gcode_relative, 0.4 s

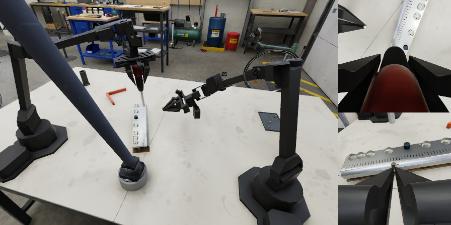R 299 -35 109, -33 83 -45, 94 33 -9, 2. L 265 63 254, 3 -6 -100, -60 80 -7, 34. Camera -310 -211 571, 77 20 -60, 26 -97 1

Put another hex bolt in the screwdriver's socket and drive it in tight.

T1 G91 G1 X-25.1 Y58.3 Z1.3 A6.2 B-2.7 C3.0 S0.0
T2 G91 G1 X0.0 Y0.0 Z0.0 A0.0 B0.0 C0.0 S24.1
